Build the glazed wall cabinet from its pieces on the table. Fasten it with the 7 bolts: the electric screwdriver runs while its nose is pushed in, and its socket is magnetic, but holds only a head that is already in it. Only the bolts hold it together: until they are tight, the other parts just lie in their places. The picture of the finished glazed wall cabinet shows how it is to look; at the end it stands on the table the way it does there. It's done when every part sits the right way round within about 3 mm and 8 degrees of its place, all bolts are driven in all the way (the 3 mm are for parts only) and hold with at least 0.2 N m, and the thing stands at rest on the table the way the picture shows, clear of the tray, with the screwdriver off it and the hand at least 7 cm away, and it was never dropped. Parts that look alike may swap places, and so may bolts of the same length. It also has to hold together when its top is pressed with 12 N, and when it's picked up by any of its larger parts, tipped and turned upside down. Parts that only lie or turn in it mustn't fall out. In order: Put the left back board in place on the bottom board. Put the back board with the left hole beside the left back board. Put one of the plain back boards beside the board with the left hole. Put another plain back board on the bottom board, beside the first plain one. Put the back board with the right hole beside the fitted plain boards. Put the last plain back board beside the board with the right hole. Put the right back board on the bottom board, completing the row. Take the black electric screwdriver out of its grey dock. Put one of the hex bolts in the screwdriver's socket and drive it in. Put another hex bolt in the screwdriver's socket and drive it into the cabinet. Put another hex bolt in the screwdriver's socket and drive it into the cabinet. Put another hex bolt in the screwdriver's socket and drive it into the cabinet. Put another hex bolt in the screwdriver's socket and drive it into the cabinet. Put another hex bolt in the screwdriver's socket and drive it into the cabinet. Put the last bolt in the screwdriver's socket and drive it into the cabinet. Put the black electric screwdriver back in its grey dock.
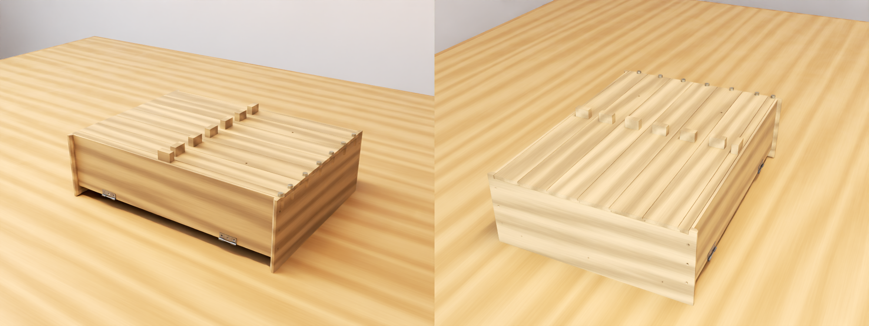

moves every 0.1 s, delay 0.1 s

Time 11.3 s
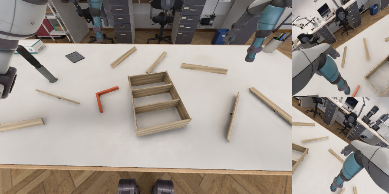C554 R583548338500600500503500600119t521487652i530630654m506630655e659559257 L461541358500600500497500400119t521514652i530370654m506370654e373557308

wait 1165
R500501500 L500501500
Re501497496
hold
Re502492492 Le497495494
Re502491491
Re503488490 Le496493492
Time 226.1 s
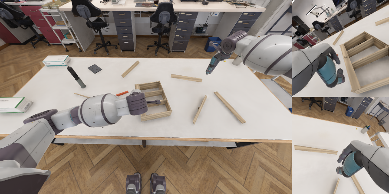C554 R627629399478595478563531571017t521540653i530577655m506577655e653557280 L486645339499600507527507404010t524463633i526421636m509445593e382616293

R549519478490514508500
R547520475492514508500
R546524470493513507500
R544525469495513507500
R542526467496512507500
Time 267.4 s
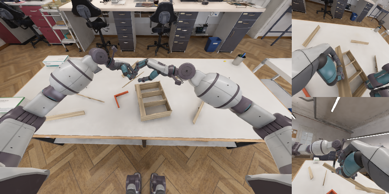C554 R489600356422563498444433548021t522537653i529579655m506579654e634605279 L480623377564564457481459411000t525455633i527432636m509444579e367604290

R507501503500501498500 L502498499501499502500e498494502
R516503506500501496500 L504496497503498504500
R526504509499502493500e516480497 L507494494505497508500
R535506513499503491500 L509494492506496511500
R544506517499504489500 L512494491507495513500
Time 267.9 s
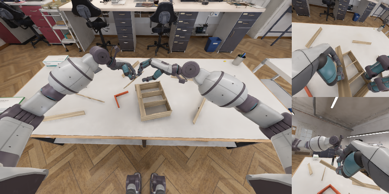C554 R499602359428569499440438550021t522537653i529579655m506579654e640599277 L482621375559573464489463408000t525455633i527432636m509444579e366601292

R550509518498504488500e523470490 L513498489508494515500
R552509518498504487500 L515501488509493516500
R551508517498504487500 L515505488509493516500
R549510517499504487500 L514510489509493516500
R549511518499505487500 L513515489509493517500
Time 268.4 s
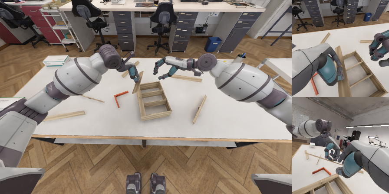C554 R524607368444583501432453557022t522537653i529579655m506579654e649586272 L488623371541590482508477403000t525455633i527432636m509444579e371600297

R551512520498505486500e512477494 L514520489509493517500
R551512520498504486500 L515525489509493517500
R551510521499504487500 L515529489509494516500
R550511519498505487500 L515534489509494516500e529515513
R550510519498505486500 L514537490508494516500
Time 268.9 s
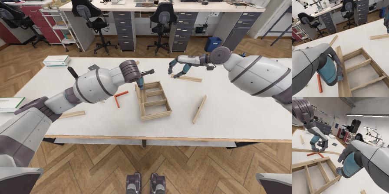C554 R551614378463593502429470563022t522537653i529579655m506579654e654578269 L493636366516599501523497403000t525455633i527432636m509444579e383606303

R550511518498504486500e505485500 L513538491507494514500
R551511519499504487500 L511537493506495511500
R551509520499504487500 L508532496504497508500
R549510519499505486500 L504526497502498505500e511509500
R547509519499504487500 L501519499
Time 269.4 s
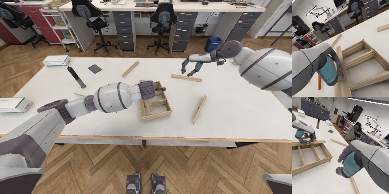C554 R577619387485599501429488569022t522537653i529579655m506579654e655572269 L497653363499599510530510405000t525455633i527432636m509444579e394613305

R542508517499504488500 L500513499501500501500
R535507515499503490500e499493506 L500508499
R525505510499502493500
R516503505500501495500
R507501502 L500500500
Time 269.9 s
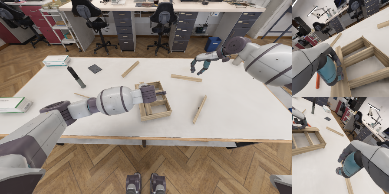C554 R594622393499600499431500573022t522537653i529579655m506579654e655570271 L497656363498599511530511405000t525455633i528432636m509444579e394614304

hold
hold
hold
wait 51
L499502500
L498504500
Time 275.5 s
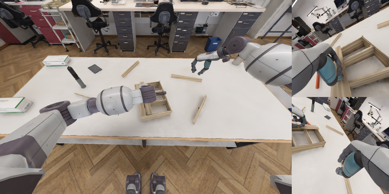C554 R594622393500600500431500573022t522537653i529579655m506579654e655569271 L497656363498599511530511405000t525455633i527432636m509444579e394614304

L497507500499500500500
L498508500
L498507501
L499506501500500501500
L499504500
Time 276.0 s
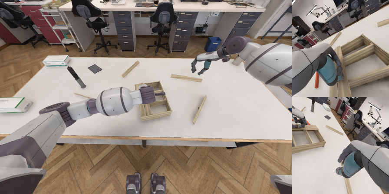C554 R594622393500600500431500573022t522537653i529579655m506579654e655569271 L496659363498599510530510405000t525455633i527432636m509444579e393615303

L500503499
hold
hold
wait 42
L499500500
L498500499
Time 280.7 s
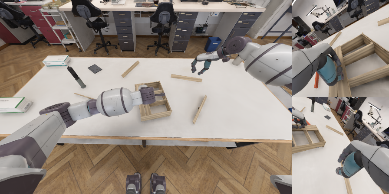C554 R594622393500600500431500573022t522537653i529579655m506579654e655569271 L496660363497599510530511405000t525455633i527432636m509444579e393615303

L497500499
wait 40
Lt500497499i500503499
Lt500499500i500501500
Lt500501500i500499500
hold
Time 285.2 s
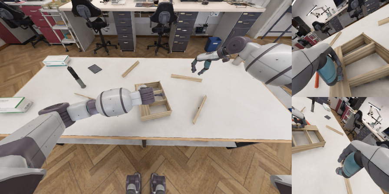C554 R594622393500600500431500573022t522537653i529579655m506579654e655569271 L495660363497599510530511405000t524456633i527431636m509444579e393615302

Lt500501499i500499499
Lt500501500i500499500
Lt501503500i500497500
hold
Lt500501500m500501502
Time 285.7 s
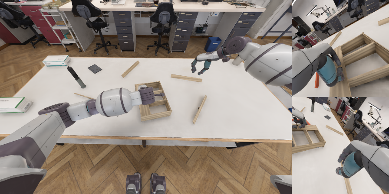C554 R594622393500600500431500573022t522537653i529579655m506579654e655569271 L495660363497599510530511405002t525459633i527428636m509444579e393615302

Li500498500m500501507
Lt499501500i499497499
L500498500t500505500i499493499m500500507
L500493500t500504500m500500507e498494503
L500485499m500500506
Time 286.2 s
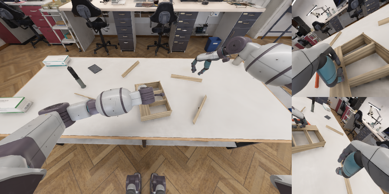C554 R594622393500600500431500573022t522537653i529579655m506579654e655569271 L495659363497599510529510405008t524462633i526421635m509445588e392615303

L500478499m500500504
L500473498m500500502
L500472500
L500477500e500491508
L500486500
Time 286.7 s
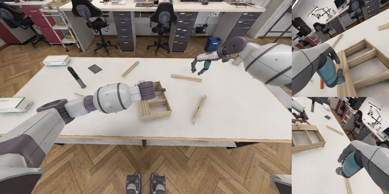C554 R594622393500600500431500573022t522537653i529579655m506579654e655570271 L495648363498599511530511405010t524463633i526420635m509445592e392611306

L500494500
hold
R500500500
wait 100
B503503500
B508510500
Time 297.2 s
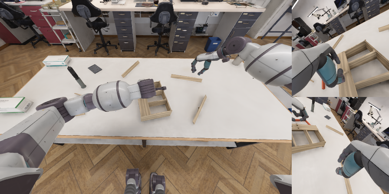C554 R594622393500600500431500573022t522537653i529579655m506579654e655570272 L495646363497599510530511405010t524463633i526420635m509445592e392610307

B514518500
B519525500
B524531500
B527535500
B528536500
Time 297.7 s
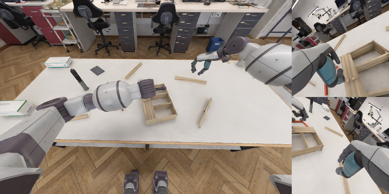C554 R594622393500600500431500573022t522537653i529579655m506579654e655570271 L495646363497599510530511405010t524463633i526420635m509445592e393610307

B527535500
B524532500
B521527500
B516520500
B511513500
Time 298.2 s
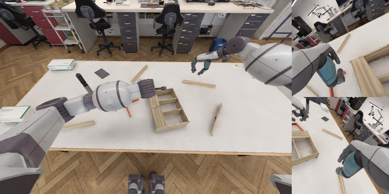C554 R595622393500600500431500573022t522537653i529579655m506579654e656569271 L496646362498599510530510405010t524463633i526420635m509445592e393610306

hold
hold
hold
hold
hold
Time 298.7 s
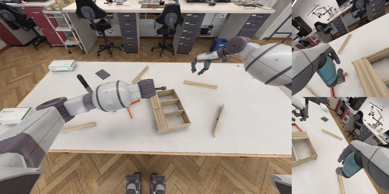C554 R594622393500600500431500573022t522537653i529579655m506579654e655570272 L495646363497599510530511405010t524463633i526420635m509445592e392610307

hold
hold
hold
hold
hold
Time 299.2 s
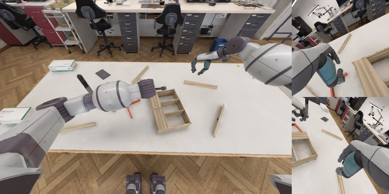C554 R594622393500600500431500573022t522537653i529579655m506579654e655570271 L495646362497599510530511405010t524463633i526420635m509445592e392610307

hold
hold
Lt500501502i499499503m500500502
Lt500508509i499489512m499499514
Lt500527519i500470519m498487538
Lt500539518i502460515m497452555
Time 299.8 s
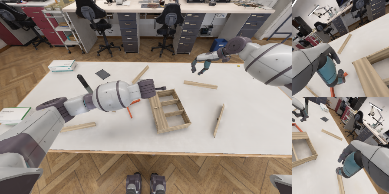C554 R594622393500600500431500573022t522537653i529579655m506579654e655570271 L495646362497599510530511405027t524473644i525406649m508444610e393610307

Lt498539509i505465506m498429545
Li504484499m499439521
Lt498511498i503493498m500473502
Lt499505498m500490499
Lm500496500
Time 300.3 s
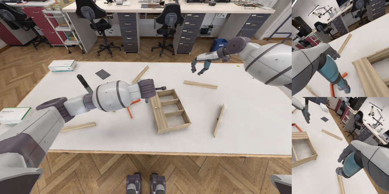C554 R594622393500600500431500573022t522537653i529579655m506579654e655570271 L495646362497599510530511405117t522512652i530376655m506374654e393610307

hold
Rt500497501i500504501m500498499
Rt499485503i498518503m501487490
Rt500468502i496534502m502475466
Rt501462499i494538498m502478449
